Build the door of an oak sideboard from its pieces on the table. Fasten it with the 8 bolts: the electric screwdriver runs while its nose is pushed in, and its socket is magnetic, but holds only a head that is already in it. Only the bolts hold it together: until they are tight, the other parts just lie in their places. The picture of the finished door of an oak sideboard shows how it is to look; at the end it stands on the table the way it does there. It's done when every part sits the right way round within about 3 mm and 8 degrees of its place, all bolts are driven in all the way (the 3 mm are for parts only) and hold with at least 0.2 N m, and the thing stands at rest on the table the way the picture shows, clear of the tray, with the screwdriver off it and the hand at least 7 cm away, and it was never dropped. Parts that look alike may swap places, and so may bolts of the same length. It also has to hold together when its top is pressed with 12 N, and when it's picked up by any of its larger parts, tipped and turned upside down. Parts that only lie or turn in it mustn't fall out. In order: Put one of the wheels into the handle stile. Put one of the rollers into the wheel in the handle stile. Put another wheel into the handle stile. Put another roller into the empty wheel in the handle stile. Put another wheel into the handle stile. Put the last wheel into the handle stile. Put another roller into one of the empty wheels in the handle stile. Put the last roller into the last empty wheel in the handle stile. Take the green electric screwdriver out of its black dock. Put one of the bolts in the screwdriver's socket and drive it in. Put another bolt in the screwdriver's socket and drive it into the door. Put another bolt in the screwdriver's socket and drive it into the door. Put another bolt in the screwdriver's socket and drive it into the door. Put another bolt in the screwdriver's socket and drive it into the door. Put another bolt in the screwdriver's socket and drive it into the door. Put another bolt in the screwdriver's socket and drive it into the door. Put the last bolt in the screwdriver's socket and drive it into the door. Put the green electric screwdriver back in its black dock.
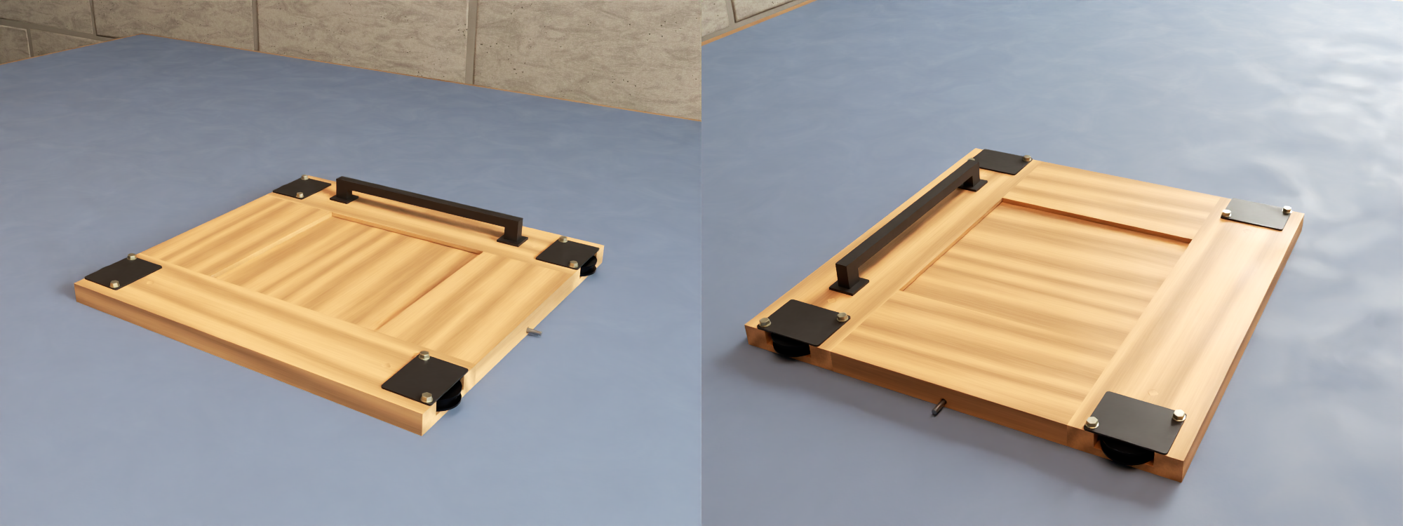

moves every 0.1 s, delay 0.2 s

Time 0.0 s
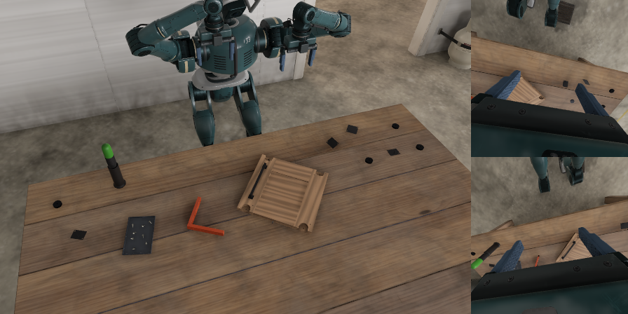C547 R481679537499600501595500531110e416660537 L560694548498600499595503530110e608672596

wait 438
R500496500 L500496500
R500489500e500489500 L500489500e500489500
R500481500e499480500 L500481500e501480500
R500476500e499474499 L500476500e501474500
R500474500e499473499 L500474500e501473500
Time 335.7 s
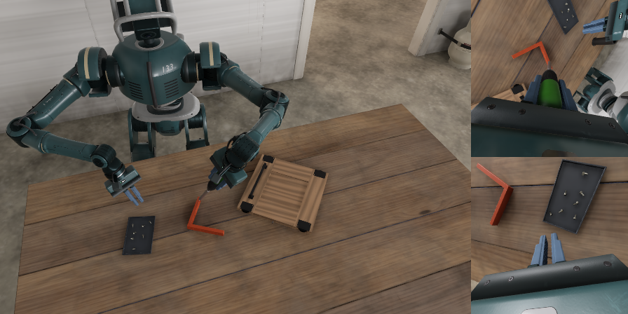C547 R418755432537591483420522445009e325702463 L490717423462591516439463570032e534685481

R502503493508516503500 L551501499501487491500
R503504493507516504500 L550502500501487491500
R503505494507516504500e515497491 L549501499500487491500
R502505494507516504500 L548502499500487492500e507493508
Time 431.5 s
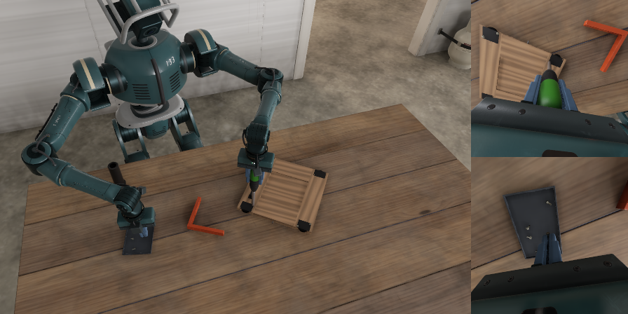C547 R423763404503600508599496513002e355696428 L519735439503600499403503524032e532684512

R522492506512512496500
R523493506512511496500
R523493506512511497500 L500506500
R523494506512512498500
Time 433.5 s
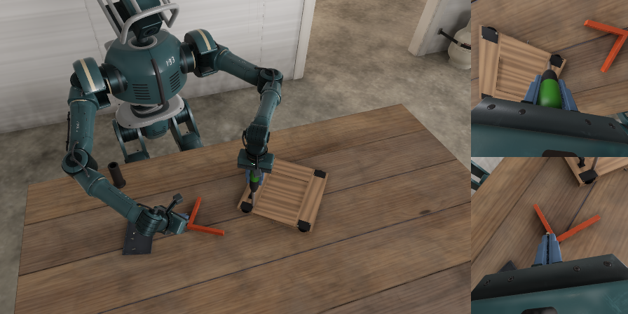C547 R457755416534574558586500450002e381705429 L519735439503600499403503524032e532685512

hold
hold
hold
hold
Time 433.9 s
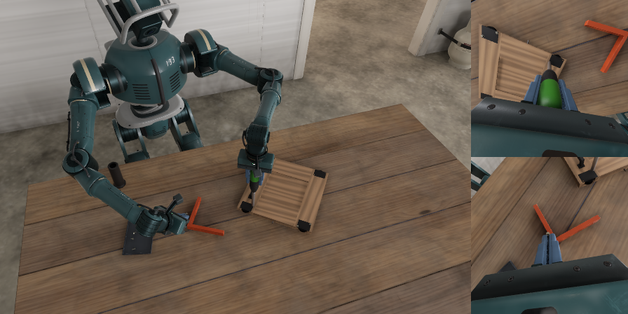C547 R458755416534573559586500450002e382705429 L519735439503600499403503522032e532685512

hold
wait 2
R500501500 L500503499500499500500
L500499499500498500500
L501498500500497500500
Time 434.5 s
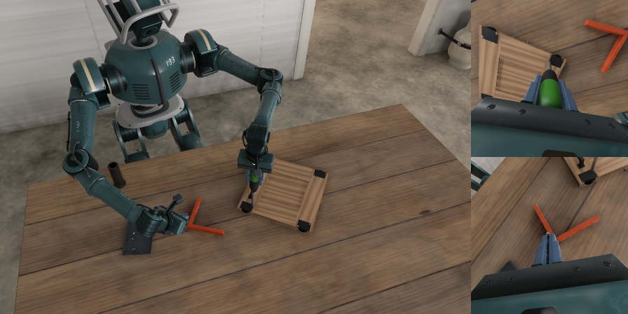C547 R457755416534574559586500450002e382705429 L519735439503600499403503523032e532685512

L501499500
L501498500499498500500
L501497500
L500495500
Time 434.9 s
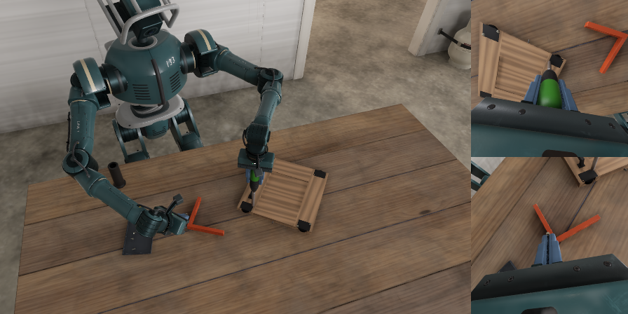C547 R458755416534573559586500450002e381705429 L519734439503600500402503520032e532684512

L499493500
L500490501500501499500
L500491502500502500500
L501493503500503500500
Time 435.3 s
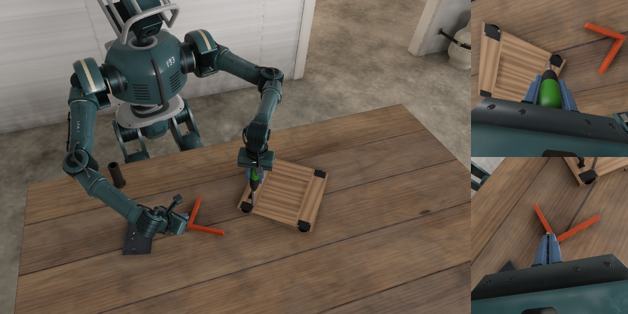C547 R458755416534573559586500450002e381705429 L519733439503600499402503519032e532683512

L501495504500503500500
L500497503
hold
hold
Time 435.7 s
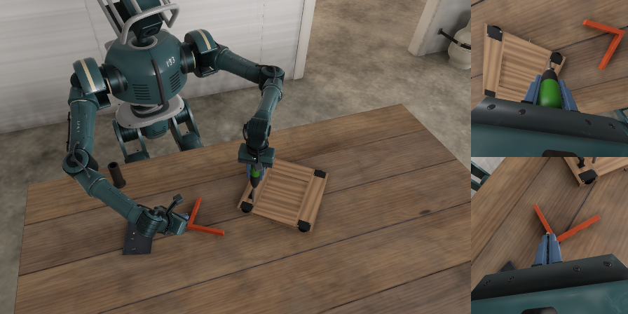C547 R458755416534574559586500450002e381705429 L519730441503600499403503523032e533682513

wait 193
L498496501499501501500
L496493501498502501500
L490489501496504502500
L482487501494506503500
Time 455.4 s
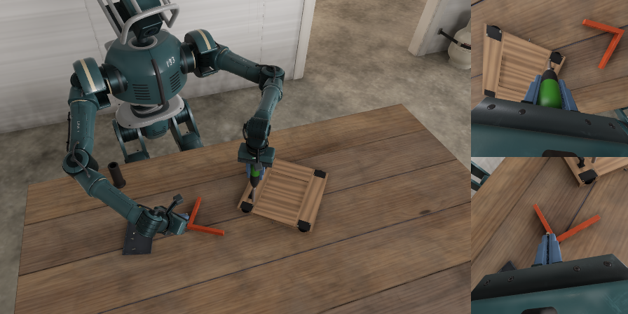C547 R458755416534573559586500450002e381705429 L519730441503600498403503524032e533682513

L474485501492509504500
L467484499490510505500
L464486499489511505500
L463489499488511504500
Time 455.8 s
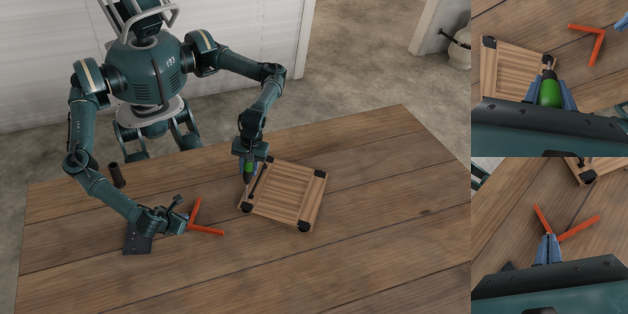C547 R458755416534573559586500450002e381705429 L511725441498599489405502533032e535681516

L462492497488511504500
L461494496488511504500
L461499496487511503500
L462503497487510503500
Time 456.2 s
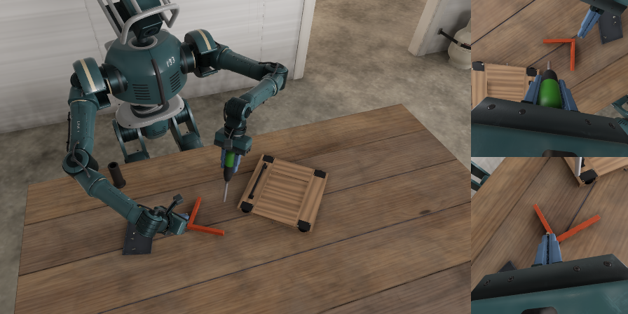C547 R458755416534573559586500450002e381705429 L495720440489596473412503548032e536683518

L466505497489509503500
L472506497490508502500
L480506498492506501500
L488506499495504501500
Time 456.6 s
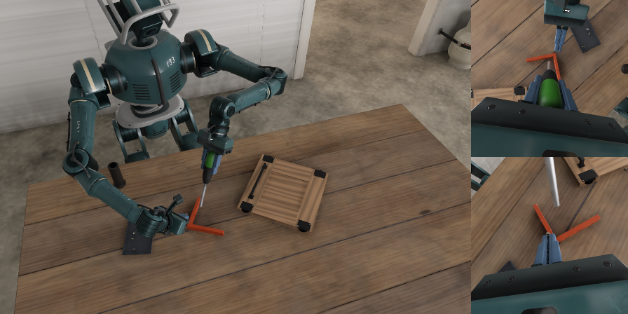C547 R458755416534573559586500450002e381705429 L477722437479588457421510560032e535689517

L495503499
hold
L500499500499500500500
hold
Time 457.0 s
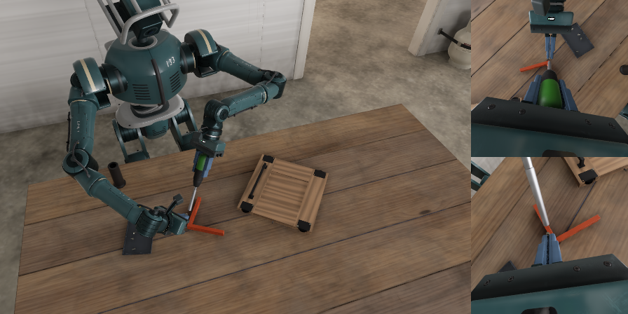C547 R458755416534574559586500450002e381705429 L473724437475585453424513563032e535691517

hold
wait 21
L499499499
L499498498
L498498497
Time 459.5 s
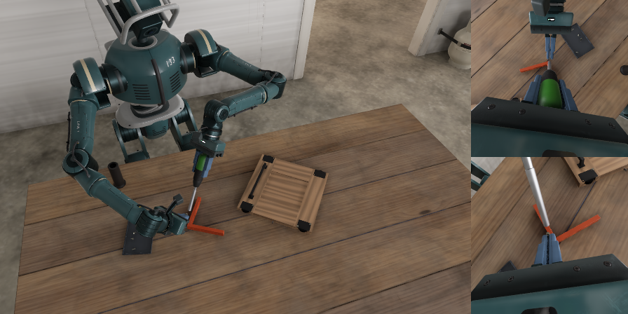C547 R458755416534574559586500450002e381705429 L472724436475584452424514563032e535691517

L497499496
L496501496
L497502496
R500499500 L498502497
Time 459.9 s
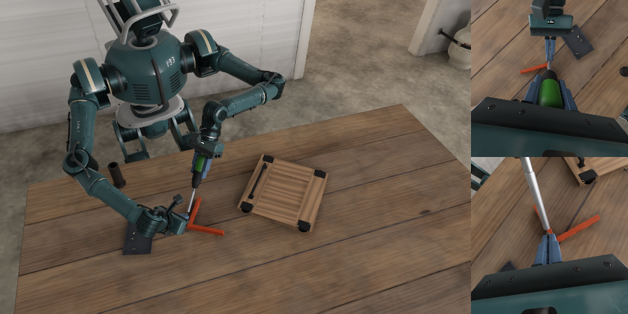C547 R458755416534574559586500450002e381705429 L471724435475584452424514563032e534691516

L498502498
L499502498
L499502499
hold
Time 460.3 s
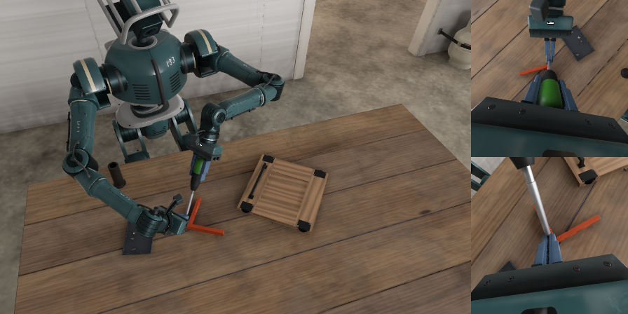C547 R458755416534574559586500450002e381705429 L470725433475584452424514563032e533691514

R500499500 L499501500
hold
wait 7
R500500501500500500514
R500500501500500500510
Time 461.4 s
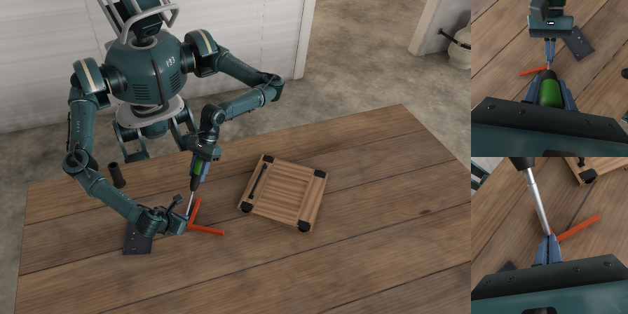C547 R457755416534574558586500450002e381705429 L470726433475584452424514563032e533691514

hold
hold
R500500500
hold
hold
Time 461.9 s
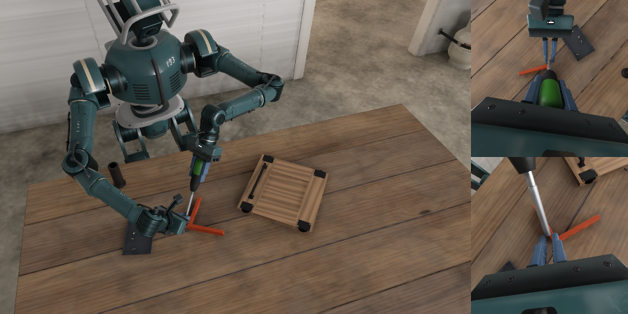C547 R457755416534574558587500450012e381705429 L470726433476584452424514563032e533692514

hold
hold
hold
hold
hold
L500499500
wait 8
R499499499 L500498501
R499498499 L500497502
R498496497500501501500 L502494503
R497494496501502502500 L505490504501500499500
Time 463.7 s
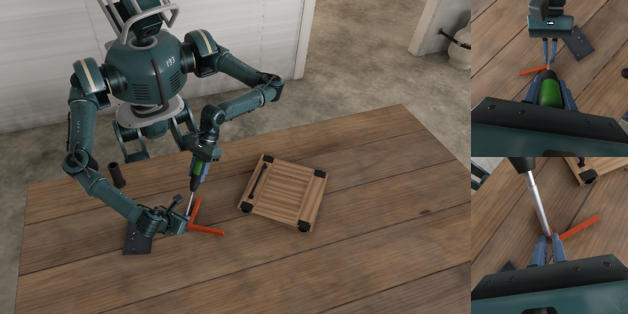C547 R457755416534574558587500450012e381705429 L470726433475584452424514563032e533691514

R495494495501505504503 L511488506503500498500
R494495495501508507500 L518489507505500497500
R493496496502510509495 L527490506508500496500
R493497498502512511500 L533492504511500494500
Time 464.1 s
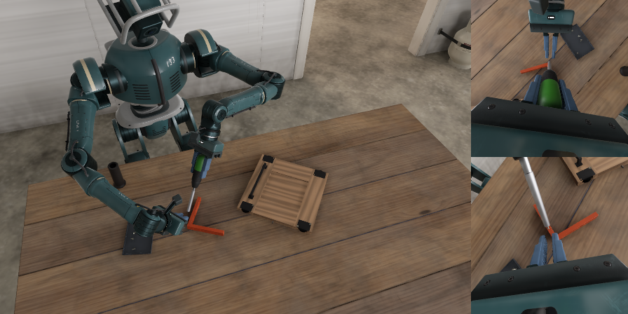C547 R456753414534574558584503446015e381703428 L473722435477586454424514564032e534689515

R493498498502514512500 L537498502512500493500
R493499498503514511500 L538504502513500492500
R492500498503514511500 L539509501514500491500
R492500498502515511500 L536513501514500491500
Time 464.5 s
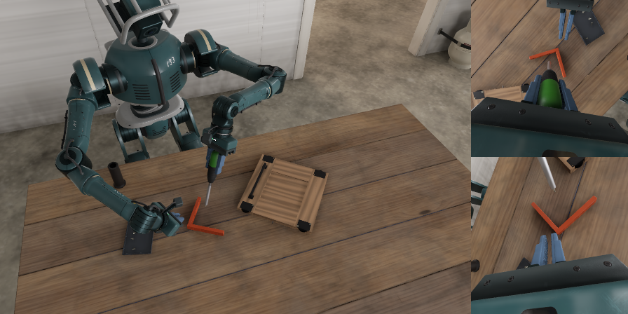C547 R453751413531578554572518432009e378701428 L486720437484593468425510566032e535684515

R492500499501515511500 L531515500512500492500
R491500499502515511500 L526515499510500493500
R491500499502515511500 L520514498508500495500
R491500499502515510500e491492498 L512511498506500497500
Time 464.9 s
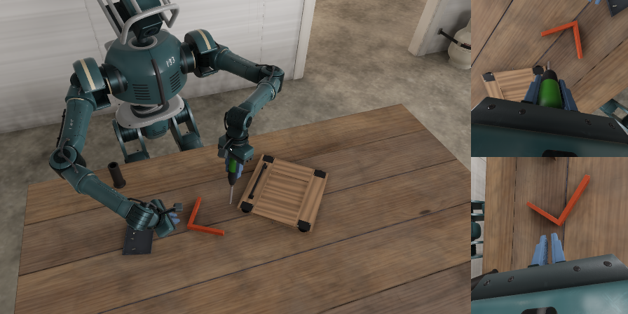C547 R450751413530582550550531419009e374699427 L502725438496599488426505567032e532682512

R491501499501515510500 L506507499503500498500
R491501499501515510500 L502502500
R492502500501515510500
R491502500502516510500
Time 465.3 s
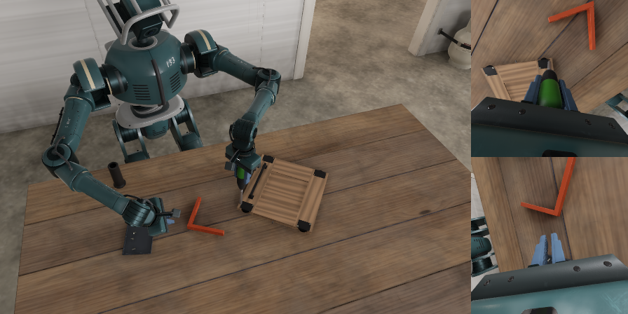C547 R446751412527585545525539411009e370696426 L508730437501600498427503568032e529682508

R491502499501516509500
R491503499501516509500
R491503500501516509500
R491502500501516509500
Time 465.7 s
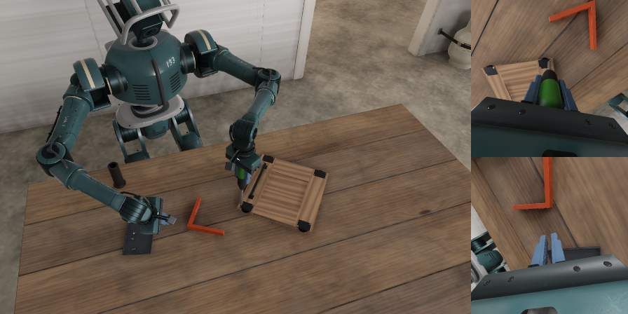C547 R443752412524589540493542410009e365694426 L509730437502600498427503568032e529682509

R491501501500516509500
R491502500500516508500
R492502500500516508500
R492502500500517508500
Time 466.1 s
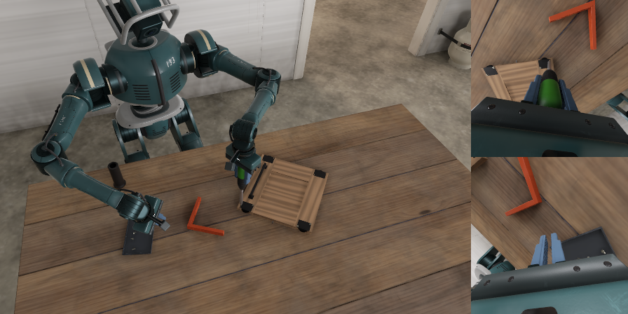C547 R440753412521591535469541414009e363693426 L509730437502600498427503568032e529682509

R491502499500517508500
R491502499500516507500
R491502499500517507500
R490502500500517507500
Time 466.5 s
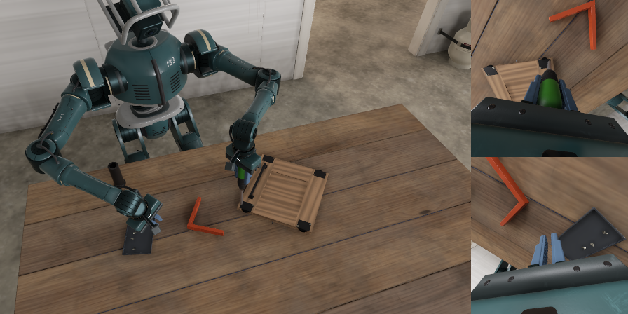C547 R436754412518594530441535427009e359691427 L509730437502600498427503568032e529682509

R491502501500517507500
R491502500499517507500
R491502500499517506500e494493501
R491503500499517506500
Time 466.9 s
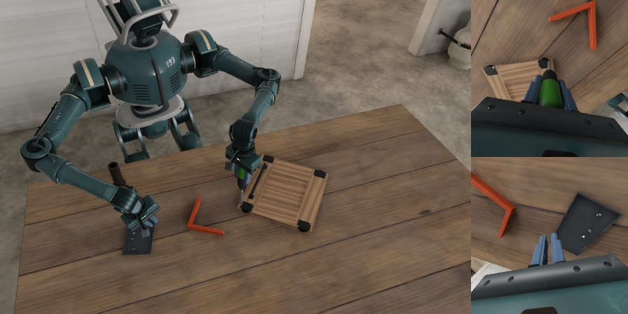C547 R433755412516595526423528443009e356690427 L509730437502600498427503568032e529682509

R492503500499517506500
R493503501499518506500
R493502501499518505500 L500499500
R492503501499517505500
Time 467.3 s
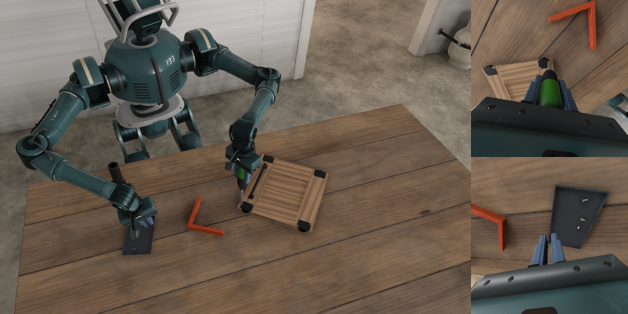C547 R429757411512597520408519465009e354688427 L509730438502600498427503568032e529682509

R491504500498518505500
R491504500498518505500
R491503500498517505500
R492503500498517505500
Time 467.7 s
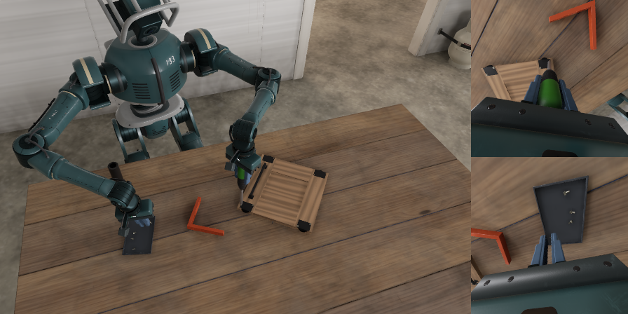C547 R426758411509598515401511492009e351687428 L509730437502600498427503568032e529682509

R492503500498518504500
R492504500498518503500
R492504500498518503500
R492504501498518504500e497496500
